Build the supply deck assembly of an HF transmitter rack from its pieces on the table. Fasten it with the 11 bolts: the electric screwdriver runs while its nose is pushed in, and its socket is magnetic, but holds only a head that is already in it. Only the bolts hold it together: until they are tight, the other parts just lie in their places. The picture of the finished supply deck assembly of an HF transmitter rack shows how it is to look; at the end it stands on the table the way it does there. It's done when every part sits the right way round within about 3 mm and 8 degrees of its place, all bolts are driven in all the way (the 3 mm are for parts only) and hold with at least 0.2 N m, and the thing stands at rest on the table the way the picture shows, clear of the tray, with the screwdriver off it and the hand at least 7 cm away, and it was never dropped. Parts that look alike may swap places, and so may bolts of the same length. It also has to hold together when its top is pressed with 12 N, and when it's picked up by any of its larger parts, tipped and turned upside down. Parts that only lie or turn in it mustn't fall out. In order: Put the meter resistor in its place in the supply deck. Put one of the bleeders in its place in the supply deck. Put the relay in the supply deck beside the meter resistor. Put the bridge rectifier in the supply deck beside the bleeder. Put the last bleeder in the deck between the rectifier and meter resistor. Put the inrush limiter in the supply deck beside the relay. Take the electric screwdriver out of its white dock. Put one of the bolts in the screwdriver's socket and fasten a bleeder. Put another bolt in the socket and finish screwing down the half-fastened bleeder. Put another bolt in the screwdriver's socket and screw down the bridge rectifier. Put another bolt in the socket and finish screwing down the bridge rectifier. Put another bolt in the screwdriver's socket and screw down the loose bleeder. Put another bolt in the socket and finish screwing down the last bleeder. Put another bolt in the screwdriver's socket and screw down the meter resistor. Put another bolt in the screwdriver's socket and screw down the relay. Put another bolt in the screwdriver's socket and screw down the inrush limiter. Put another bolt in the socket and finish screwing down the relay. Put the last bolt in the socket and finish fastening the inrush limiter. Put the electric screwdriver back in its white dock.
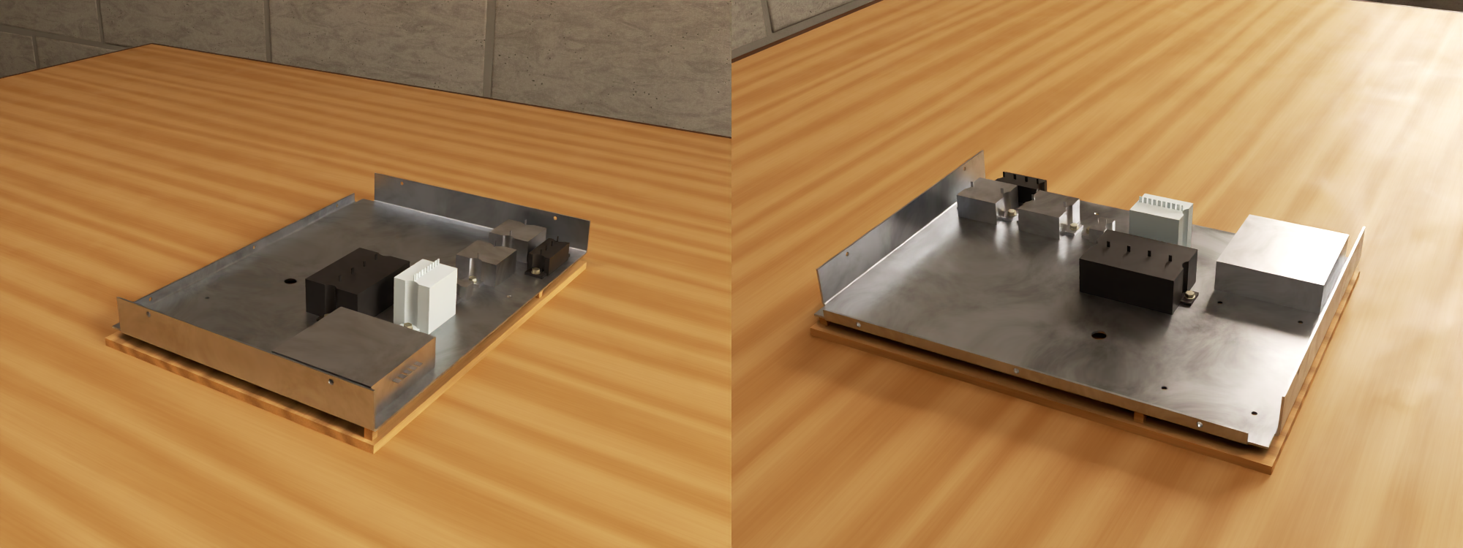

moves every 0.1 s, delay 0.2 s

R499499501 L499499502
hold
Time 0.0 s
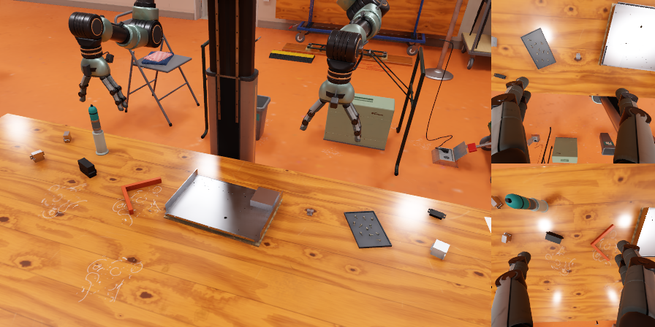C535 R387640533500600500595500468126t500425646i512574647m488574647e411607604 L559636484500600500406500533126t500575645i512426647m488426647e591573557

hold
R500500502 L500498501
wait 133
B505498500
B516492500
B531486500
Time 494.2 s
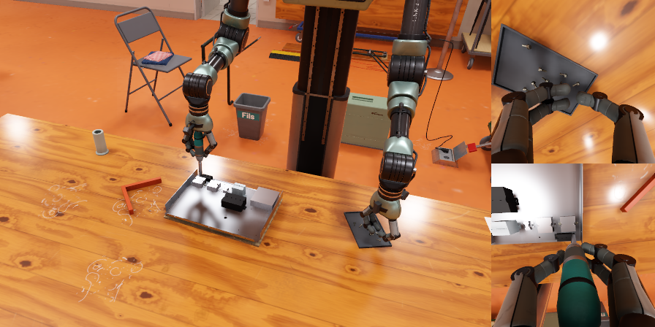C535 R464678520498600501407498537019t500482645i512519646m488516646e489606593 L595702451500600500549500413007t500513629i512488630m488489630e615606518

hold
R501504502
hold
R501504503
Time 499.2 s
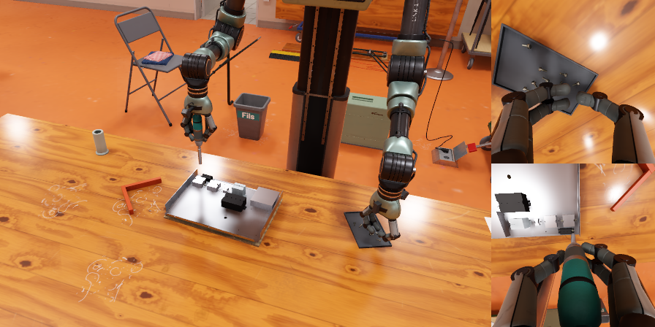C535 R464664520498600501407498537019t500482645i512520646m488517646e485604596 L595702451501600501549500413007t500513629i512488630m488489630e615606518

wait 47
Ri500475489
hold
L500501501
L500508500
L499515500500501500500
L499514500
L500509500
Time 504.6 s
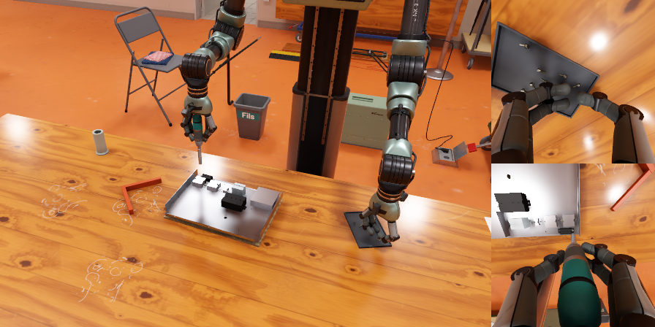C535 R464664520498600501407498537019t500482645i512520646m488517646e485604596 L595705450501600501549500413007t500513629i512488630m488489630e614606517

hold
hold
hold
Lt500501501
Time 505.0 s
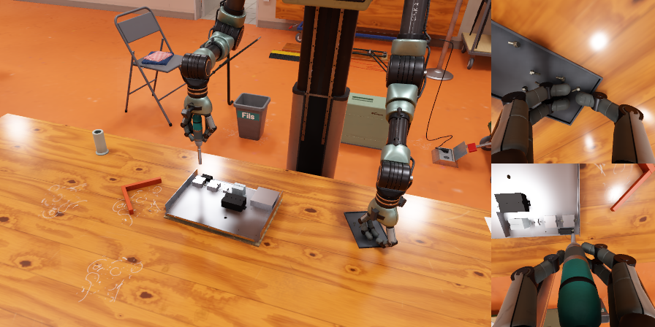C535 R464664520498600501407498537019t500482645i512520646m488517646e485604596 L594708450501600501548500412007t500512629i512488630m488489630e612605514

hold
hold
Lt500501501
L501500501
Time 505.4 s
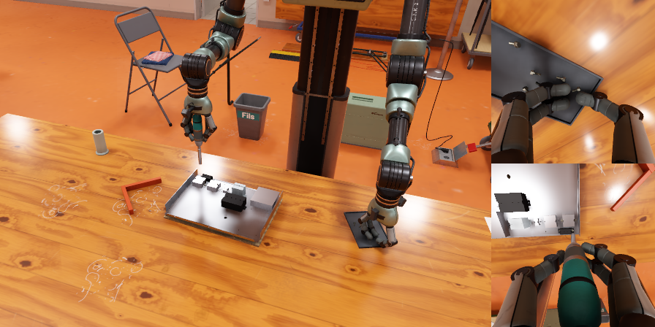C535 R464664520498600501407498537019t500482645i512520646m488517646e485604596 L594708450501600501548500412007t500512629i512488630m488489630e612605514

hold
Lt500500501m500501500
Lt500496500i500505500m500505500
hold
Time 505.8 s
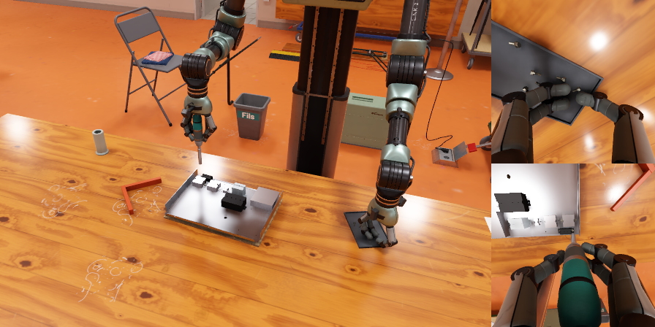C535 R464664520498600501407498537019t500482645i512520646m488517646e485604596 L594708450501600500548500412007t500512629i512488630m488489630e613605514

Lt500496500m500505500
L500499501t500496500i500505500m500504500
hold
L500500501t500500499i500501499m500501499
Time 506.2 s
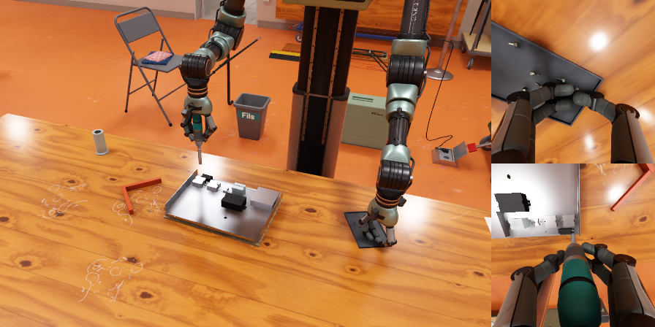C535 R464664520498600501407498537019t500482645i512520646m488517646e485604596 L595708450501600501548500412000t500508629i512493630m488494630e613605514

Lt500498498i500503498m500503498
hold
Lt500497499m500503499
Li500501500
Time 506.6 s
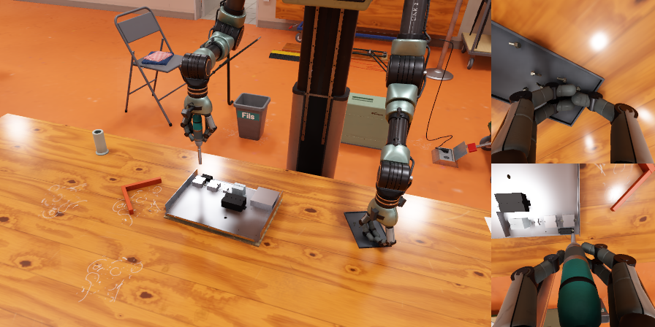C535 R464664520498600501407498537019t500482645i512520646m488517646e485604596 L594708451501600501548500412000t500506628i512496629m488496630e612605514

hold
hold
hold
hold
hold
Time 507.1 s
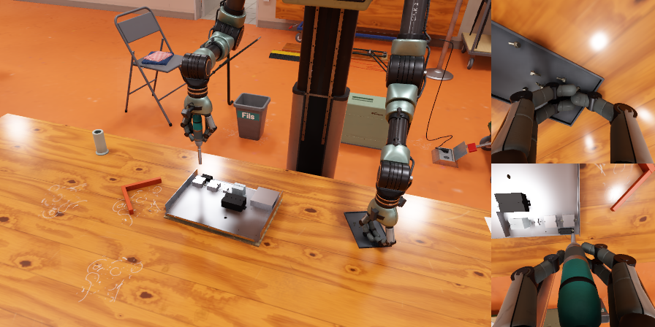C535 R464664520498600501407498537019t500482645i512520646m488517646e485604596 L594708451501600501548500412000t500506628i512496630m488497630e612605514

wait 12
Rt500524489
hold
hold
Rm500484494
hold
hold
hold
hold
hold
hold
hold
hold
hold
hold
R503497497499499499500 L501492500
R506495491499498497500 L500480500
R510492484498497494500 L498468501500496501500
R514490479497496492500 L495460501501490502500
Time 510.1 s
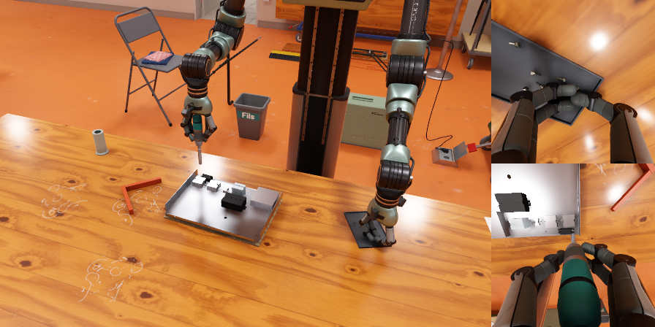C535 R464663519499600501407499537019t500482645i512520646m488517646e485604596 L594707450501600501548500412000t500506628i512496630m488497630e613605514

R516489475496495491500 L490466499503481503500
R518489472495494490500 L485479497504472505500
R519489470495494490500 L481487496505468506500
R520488469494493489500 L479489496505466506500
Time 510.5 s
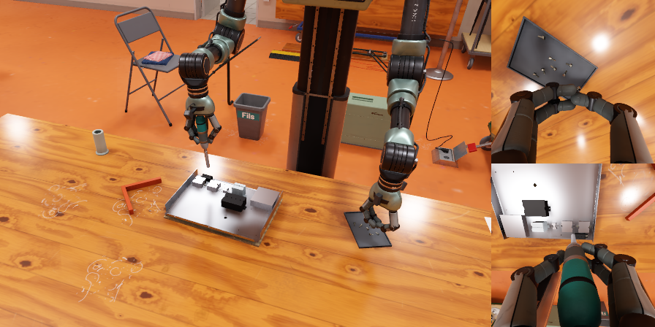C535 R470660511510599497405510531019t500482645i512520646m488517646e486606589 L592693450498600502561503421000t500506628i512496630m488497630e615607520

R520488470494493489500 L479490497506466505500
R520488470493493489500 L479490498507466505500
R520487470493493490500 L479490497508466505500
R519487470492494490500 L480490497509467505500
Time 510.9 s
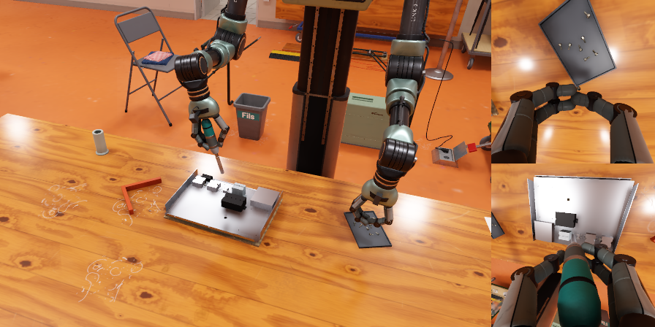C535 R479655495528596490406529519019t500482645i512520646m488517646e487607575 L582688448487599506592514465000t500506628i512496630m488497630e612606517

R519487470492494490500 L480490497509467505500
R520488469492493490500 L480490498510467504500
R519488470492493490500 L480491498511468504500
R519488470491493490500 L479490497512467504500
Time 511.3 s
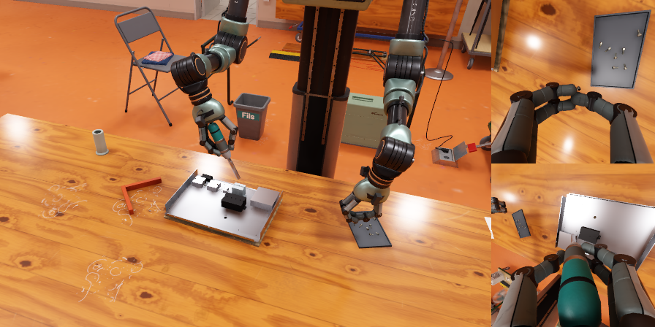C535 R488651482543589483411544506019t500482645i512520646m488517646e489607565 L572684447476597510596522515000t500506628i512496630m488497630e610605514

R519488470490493490500 L480490498513468503500
R519487470490493490500 L480489498514468503500
R519487470490493490500 L479489498515468503500
R519488471490493491500 L480490498515469502500
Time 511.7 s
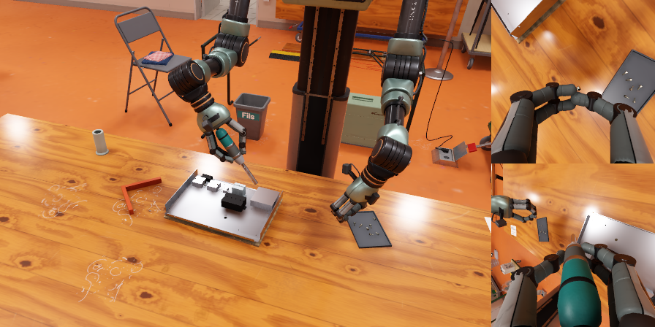C535 R496646468558579478418557489019t500482645i512520646m488517646e489604554 L563680445466593513577519561000t500506628i512496630m488497630e607603510

R521492473491494492500 L479490497516469502500
R521499478493496494500 L479490498517470502500
R520505486496498496500 L480490497517471502500
R517508492 L480490498518470501500
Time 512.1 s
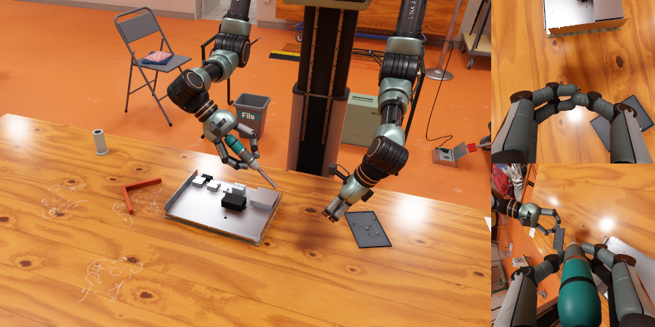C535 R505643455569567475428564474019t500482645i512520646m488517646e491601545 L554676444457589517541503591000t500506628i512496630m488497630e604602507

R512507497 L480490498519471501500
R506504500 L480490498520472501500
L480490497520473501500
R501500500 L482491498518476500500
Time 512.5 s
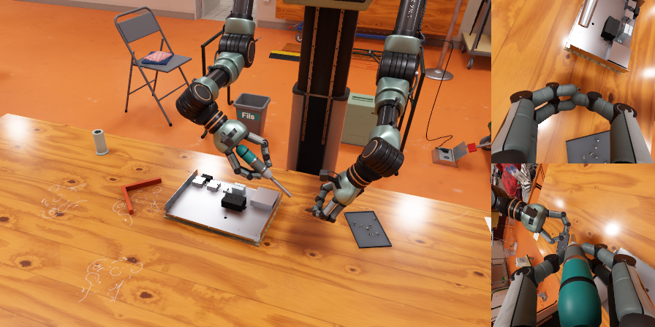C535 R511646452571565474430566472019t500482645i512520646m488517646e494601543 L545673442448583519499477597000t500506628i512496630m488497630e601599503

R501499500 L486493499514482500500
R502499501 L491495500510488500500i500502499
L495496500506492500500
R501499501 L498497501503496500500
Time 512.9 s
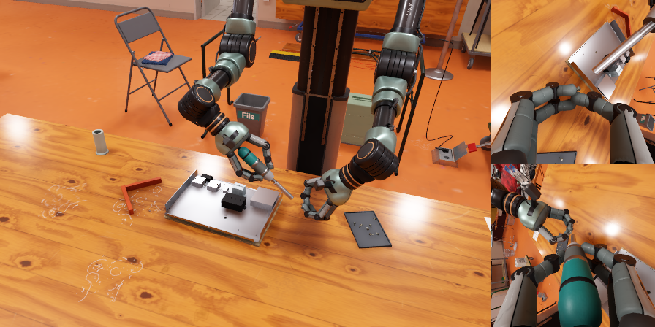C535 R512647451571565474430565472019t500482645i512520646m488517646e495601542 L538670441441578521470454584000t500506628i512496630m488497630e599597499

R501499501 L499498502501498501500
R502500500 L499499501501499500500t500497498i500503499m500503499
L500499501501499500500
R501499501
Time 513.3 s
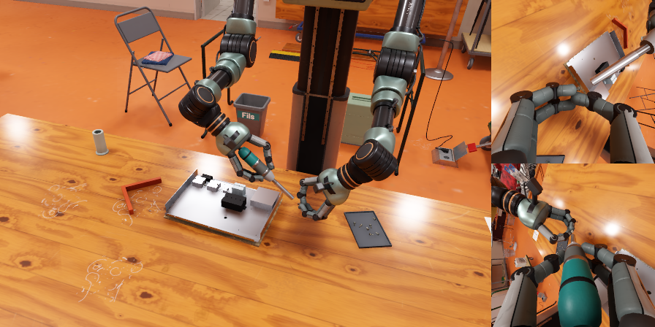C535 R512647451571565474430565472019t500482645i512520646m488517646e495601542 L536669441439577521465450580000t500506628i512496630m488497630e598597499

R501499501 L500499501500499500500t500496498
Li500503498
hold
Lt500497498
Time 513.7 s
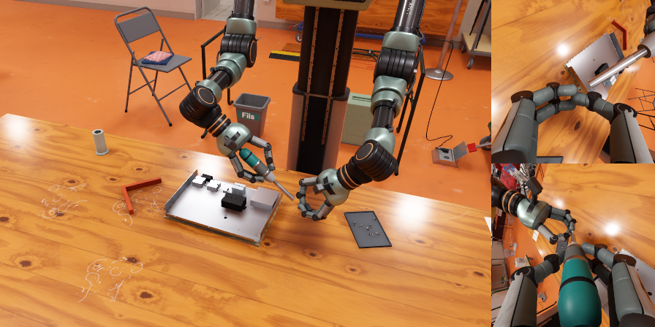C535 R512647451571565474430565472019t500482645i512520646m488517646e495601542 L536669441439577521464450579000t500506629i512497630m488497630e598597499

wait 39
Ri500475488
Rm500483493
hold
hold
hold
Ri500475489
hold
hold
hold
hold
R501498499
R503499497
R504499496
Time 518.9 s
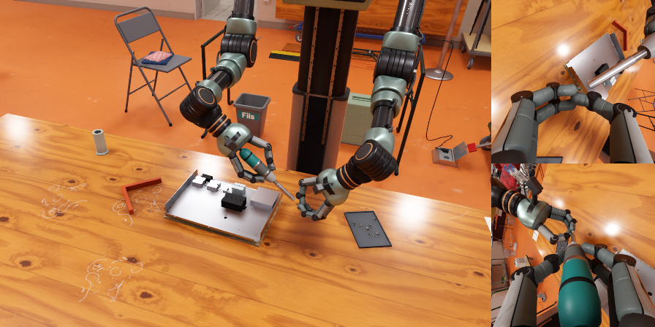C535 R513647451571565474430565472019t500482645i512520646m488517646e495600542 L536669441439577521464450579000t500505629i512497630m488497630e598597499

R504500496 L501498501
R504500498
R503500500
R502500501499499501500
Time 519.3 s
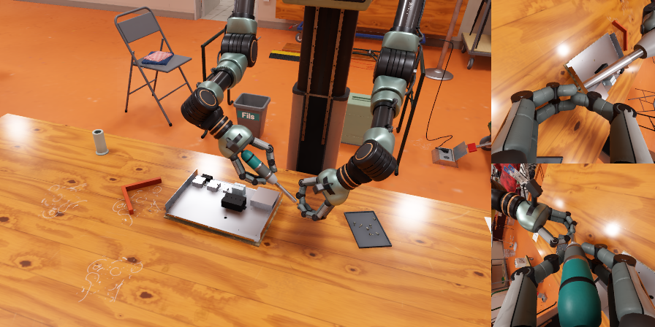C535 R514648449571565474430566472019t500482645i512520646m488517646e496600540 L536669441439577521464450579000t500505629i512497630m488497630e598597499

R501500501497497501500
R501499501493494502500
R500499501489491504500
R500499501485487506500
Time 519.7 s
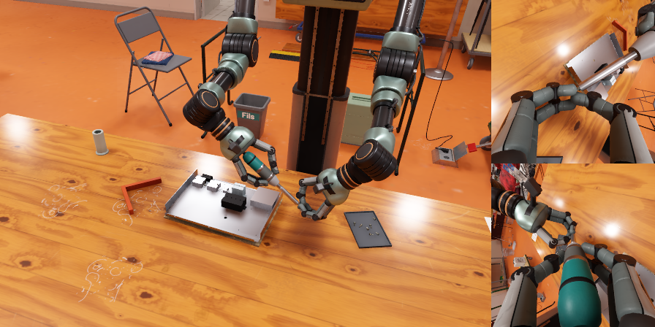C535 R515649448571565474430564468019t500482645i512520646m488517646e496599540 L536669441439577521464450579000t500505629i512497630m488497630e598597499

R500499500482484506500
R500499501480482507500
R500499502479482507500
R500500502479482507500
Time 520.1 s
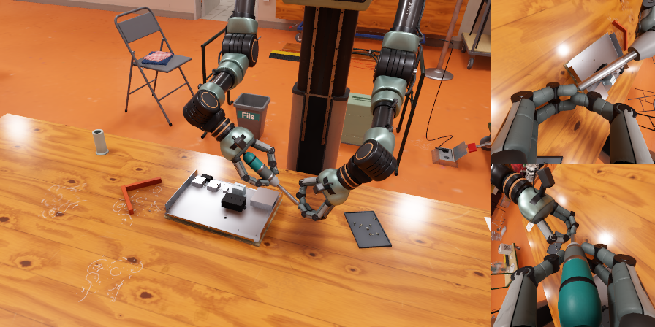C535 R515649448572565473435548441019t500482645i512520646m488517646e496599540 L536669441439577521464450579000t500505629i512497630m488497630e598597499

R500500502480482507500
R499500501479482507500
R499500500479482507500
R500499500480482507500
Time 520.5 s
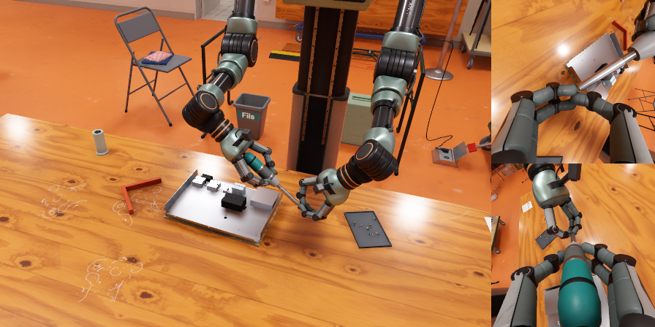C535 R514649448572564473451519415019t500482645i512520646m488516646e496600540 L536669441440577521464450579000t500505629i512497630m488497630e598597499

R501498500480482507500
R501499500479482507500 Lt500498499i500502499m500502499
R500499500479482508500
R500499500479482508500 Lm500501499
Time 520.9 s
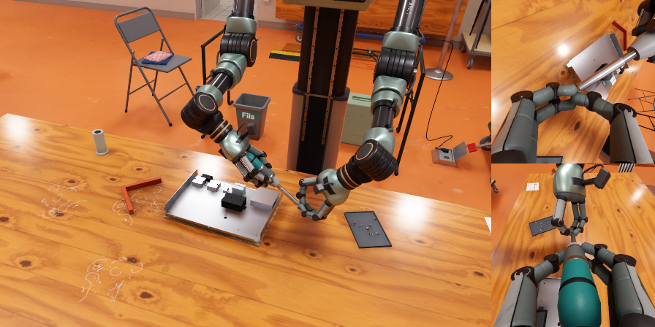C535 R514649448573563473475488404019t500482645i512520646m488516646e495599539 L536669441439577521464450579000t500505629i512496630m488497630e598597499

R501499500480482507500 Lm500502499
R501499500480483506500
R501499500482485506500
R501499500485487505500
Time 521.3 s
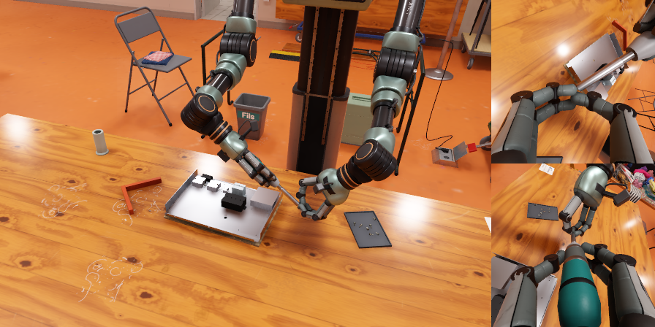C535 R514650447573563473503458409019t500482645i512519646m488516646e495599538 L536669441439577521464450579000t500505629i512496630m488497630e598597499

R501499500490491503500 Lm500502499
R501499501495495502500
R501499501498499501500
hold
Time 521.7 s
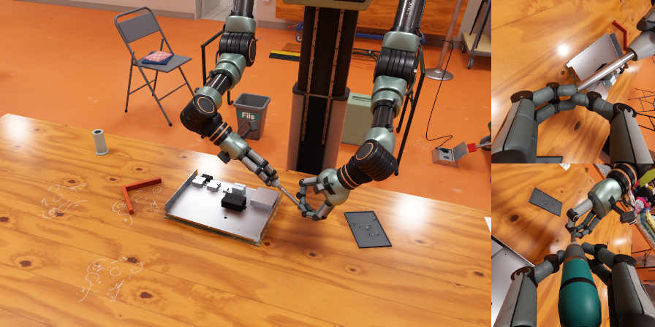C535 R514650447574562474521442421019t500482645i512519646m488516646e494598537 L536669441439577521464450579000t500505629i512496630m488497630e598597499

hold
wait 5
Lt500499499i500502499
Lm500501499
hold
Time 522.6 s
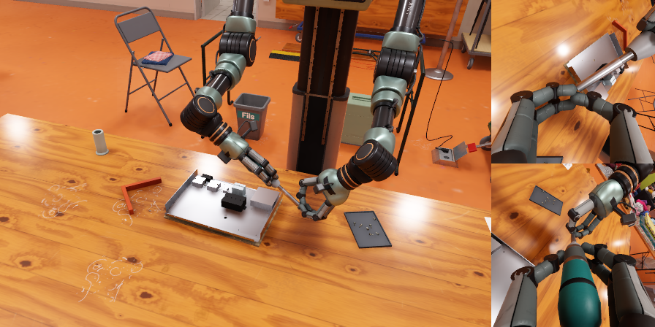C535 R514650447573563474521442422019t500482645i512519646m488516646e494598538 L536669441439577521464450579000t500505629i512496630m488497630e598597499

Li500501500
Lm500501500
R500498502505505498500
R500497503519517493500
R499497504531528489500
R499496504536532488500 Lt500499500
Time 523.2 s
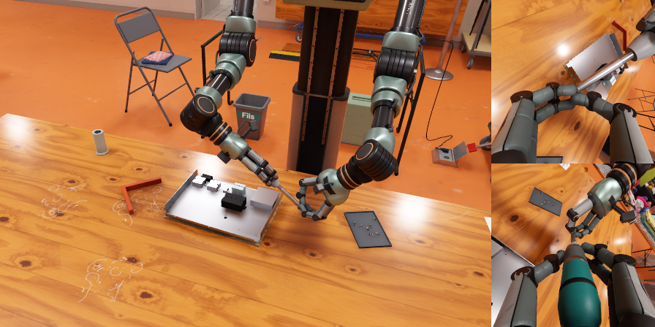C535 R514650447573563473510451413019t500482645i512519646m488516646e495599538 L536669441439577521464450579000t500505629i512496630m488496631e598597499

R498495504538533487500
R498494503537533487500 Lt500499500
R497494504537533487500
R498494504537533487500
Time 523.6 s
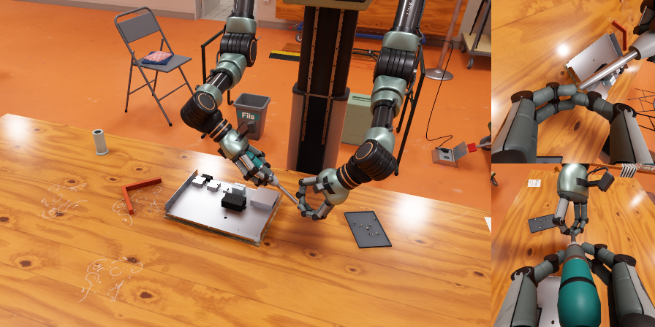C535 R513649448572564473467497406019t500482645i512519646m488516646e495599540 L536669441439577521464450579000t500505629i512496630m488496631e598597499

R498495505537533487500
R499496507538533487500 Lm500501500
R500498507531527489500
R501499505517515494500
